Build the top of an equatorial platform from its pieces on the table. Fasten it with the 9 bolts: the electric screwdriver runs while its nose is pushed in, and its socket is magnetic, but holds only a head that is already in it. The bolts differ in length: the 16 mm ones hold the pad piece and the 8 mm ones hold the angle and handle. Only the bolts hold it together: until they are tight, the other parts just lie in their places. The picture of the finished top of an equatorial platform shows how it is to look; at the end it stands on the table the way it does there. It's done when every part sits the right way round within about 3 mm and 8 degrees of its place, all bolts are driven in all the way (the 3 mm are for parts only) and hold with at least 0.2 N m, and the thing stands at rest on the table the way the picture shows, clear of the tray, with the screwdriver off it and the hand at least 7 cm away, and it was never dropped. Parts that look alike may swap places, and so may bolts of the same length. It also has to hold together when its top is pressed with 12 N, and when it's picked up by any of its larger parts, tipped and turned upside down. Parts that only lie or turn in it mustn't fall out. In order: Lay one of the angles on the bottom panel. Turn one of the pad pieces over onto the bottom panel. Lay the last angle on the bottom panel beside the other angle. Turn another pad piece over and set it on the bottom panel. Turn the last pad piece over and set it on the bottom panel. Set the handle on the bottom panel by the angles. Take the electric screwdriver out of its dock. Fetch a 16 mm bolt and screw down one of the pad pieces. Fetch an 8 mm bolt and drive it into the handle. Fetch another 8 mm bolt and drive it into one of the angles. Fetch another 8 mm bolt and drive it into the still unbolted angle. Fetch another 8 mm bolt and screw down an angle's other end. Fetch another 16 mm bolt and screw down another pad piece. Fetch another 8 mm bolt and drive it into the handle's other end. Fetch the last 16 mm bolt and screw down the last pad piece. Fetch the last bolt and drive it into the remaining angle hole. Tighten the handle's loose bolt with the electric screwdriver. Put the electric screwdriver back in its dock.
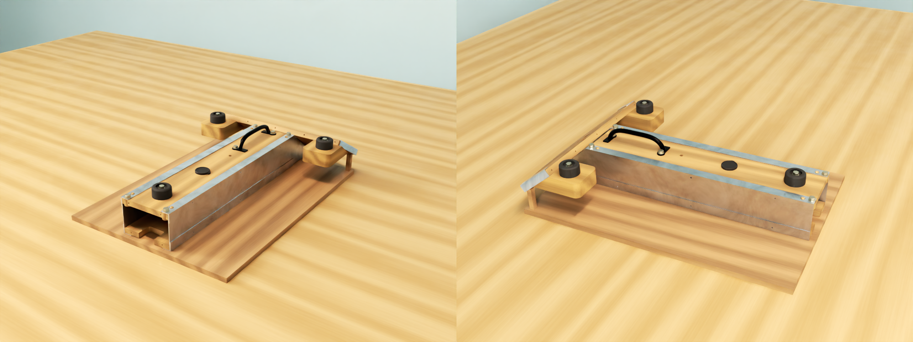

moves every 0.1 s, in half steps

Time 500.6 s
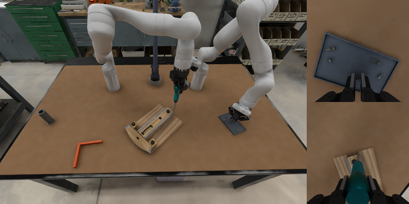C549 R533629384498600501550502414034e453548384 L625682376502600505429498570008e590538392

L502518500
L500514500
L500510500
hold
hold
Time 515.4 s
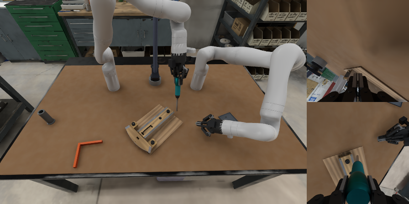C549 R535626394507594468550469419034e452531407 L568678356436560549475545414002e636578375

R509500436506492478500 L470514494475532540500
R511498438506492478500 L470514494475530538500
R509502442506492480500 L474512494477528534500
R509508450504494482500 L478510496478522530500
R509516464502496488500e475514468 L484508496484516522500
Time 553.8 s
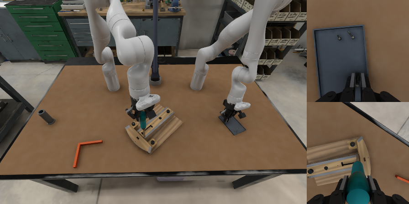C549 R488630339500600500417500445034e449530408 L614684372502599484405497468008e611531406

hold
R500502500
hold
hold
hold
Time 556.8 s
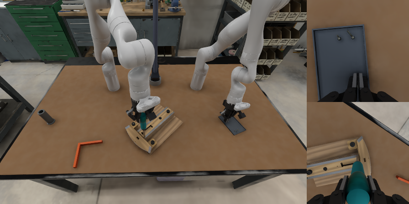C549 R488632339500600500417500445034e450530407 L614684372502599483405497468002e607532404

hold
hold
hold
hold
hold
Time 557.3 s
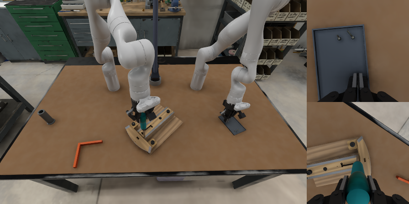C549 R488632339500600500417500445034e450530407 L614684372502599483405497468002e607532404

hold
hold
hold
hold
hold
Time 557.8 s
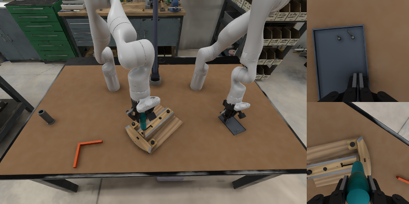C549 R488632339500600500417500445034e450530407 L614684372502599483405497468002e607532404

hold
hold
hold
hold
hold
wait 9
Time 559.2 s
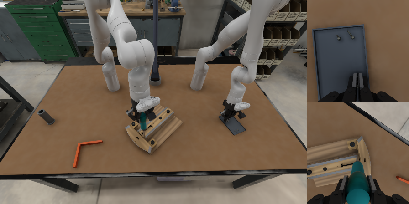C549 R488632339500600500417500445034e450530407 L614684372502599483405497468002e607532404

hold
hold
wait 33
R500514500 L498496500
R500510500 L498484500
R500506500 L500474496e567490557
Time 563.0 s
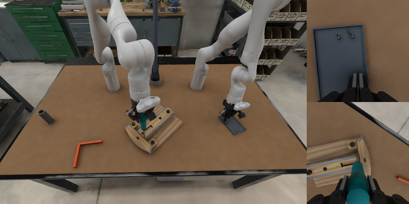C549 R488632339500600500417500445034e450530407 L614683372503599483405497468002e611531407

R500502502 L496476494502500502500e567496551
R502504504498500502500 L482482490508500504500
R504504508496500502500 L472484484510498506500
R506504508494500504500 L464488485512498506500
R506504510494500502500 L464488481512498506500
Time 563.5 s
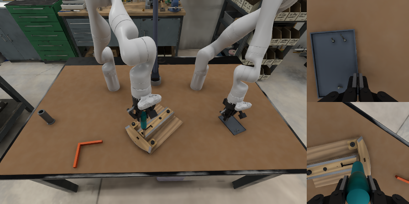C549 R489631341499600498417498445034e450529409 L609678369500599489406497467002e625531415

R508504516490500504500 L452494473518498508500
R512506524486500506500 L435500461524498512500
R518508530482500510500 L419504453528496512500
R521510532480500512500 L413504451530496512500
R521510534480500512500 L409504451530496514500
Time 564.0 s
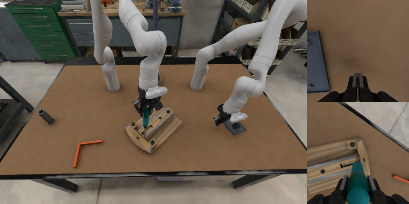C549 R493632347491598483418483446034e453526420 L592677359491599510407496463002e629543400

R519512532480500510500 L407504449532496513500
R514510528484500508500 L405506449534496513500
R510508518490500506500 L405506450534496511500
R506506510494500504500 L409506449532496511500
R502502506 L413506453530496510500
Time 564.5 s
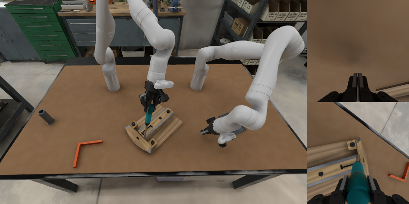C549 R496634353483594470419469450034e458525428 L568677344479590537409496458002e622565375

R502500506498500502500 L419506457528496510500
R502498504 L423504459526496510500
R500494502 L431504459526498508500
R500490500 L443506469522498506500
R500484502 L460506479516498504500
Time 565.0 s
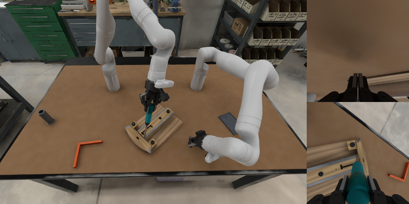C549 R497633354483593469419469450034e457524429 L550678333471577557411499455002e606588359

R502476502 L474506484508498502500
R504462502 L484504490504500500500
R518462508496498494500 L490504496502500500500
R536478517492494488500
R550496525488492484500
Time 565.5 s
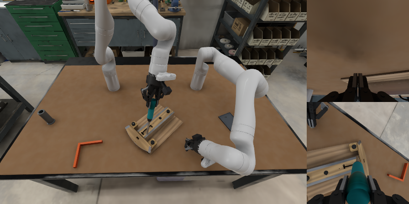C549 R500626356487593466419471449034e454522432 L546679331470574560411500455002e601594356

R558504529486492482500
R558508529484492480500
R558510529486490482500
R558510529486490482500
R558512527486492480500
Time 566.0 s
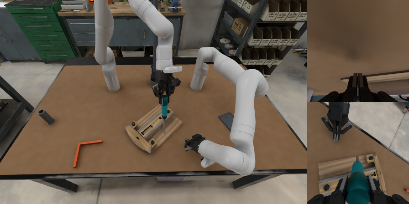C549 R516629363506589454419477446034e452521439 L546679331470574560411500455002e601594356

R556516525486492480500
R556518523486490482500
R554520519488490484500
R548522515490494486500
R534522503492496490500
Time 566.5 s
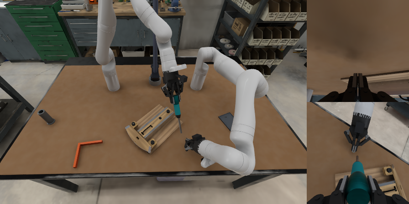C549 R530634369523581445420484442034e458522444 L546679331470574560411500455002e601594356

R522522494
R508520486498500498500
R506510490
R502506494
hold
